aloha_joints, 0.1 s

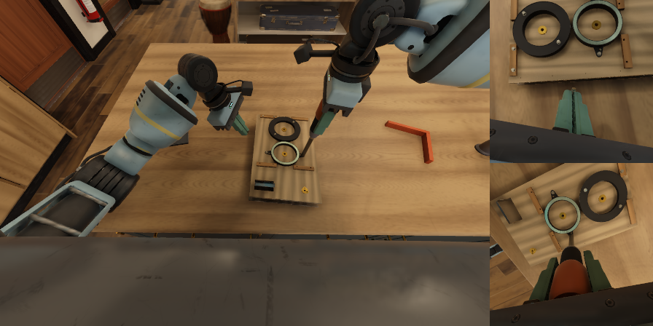R joints 130 40 -90 107 -82 93 -9, 493 -173 177, 0 1 -100, 97 -26 0, 37. L joints 84 11 -43 85 64 -95 119, 559 9 71, -1 -48 -88, -92 34 -18, 2. Torso joints 349. Base. Camera 201 1 474, 51 1 -86, 1 -100 0
[1.459, 0.200, -0.748, 1.485, 1.121, -1.657, 2.075, 0.02, 2.263, 0.706, -1.566, 1.865, -1.428, 1.624, -0.150, 0.33, 0.349, 0.000, 0.000, 0.000]

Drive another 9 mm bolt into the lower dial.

[1.412, 0.105, -0.706, 1.461, 1.083, -1.586, 2.294, 0.00, 2.255, 0.708, -1.571, 1.867, -1.438, 1.613, -0.148, 0.00, 0.349, 0.000, 0.000, 0.000]
